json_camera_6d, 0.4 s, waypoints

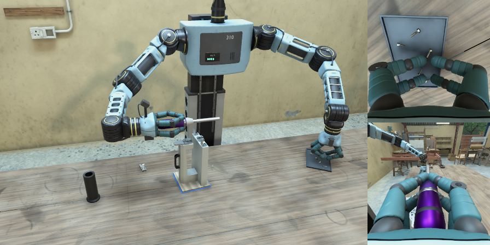R -11 0 931, 98 -9 15, 18 46 -87, 0, tips 20 -6 129, 19 5 131, -19 10 130, -19 -11 130. L 606 155 1207, 1 87 48, 94 15 -30, 6, tips 19 11 109, 19 -11 109, -19 -11 109, -19 11 109. Base. Camera 709, 0 -89 -46
{"right": {"position": [-0.011, 0.000, 0.931], "rotation": [-0.009, -0.886, -0.464, 0.179, 0.455, -0.872], "gripper": 0.000, "thumb": [0.020, -0.006, 0.129], "index": [0.019, 0.005, 0.131], "middle": [-0.019, 0.010, 0.130], "ring": [-0.019, -0.011, 0.130]}, "left": {"position": [0.606, 0.155, 1.207], "rotation": [0.337, -0.460, 0.822, 0.941, 0.153, -0.301], "gripper": 0.006, "thumb": [0.019, 0.011, 0.109], "index": [0.019, -0.011, 0.109], "middle": [-0.019, -0.011, 0.109], "ring": [-0.019, 0.011, 0.109]}, "base": [0.000, 0.000, 0.000]}

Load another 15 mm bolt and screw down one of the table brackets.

{"right": {"position": [-0.011, -0.001, 0.931], "rotation": [-0.009, -0.885, -0.465, 0.179, 0.456, -0.872], "gripper": 0.000, "thumb": [0.019, 0.001, 0.126], "index": [0.019, -0.010, 0.123], "middle": [-0.019, -0.002, 0.124], "ring": [-0.019, 0.003, 0.124]}, "left": {"position": [0.601, 0.166, 1.215], "rotation": [0.630, -0.380, 0.677, 0.776, 0.286, -0.562], "gripper": 0.006, "thumb": [0.019, 0.011, 0.109], "index": [0.019, -0.010, 0.108], "middle": [-0.019, -0.011, 0.109], "ring": [-0.019, 0.011, 0.109]}, "base": [0.000, 0.000, 0.000]}
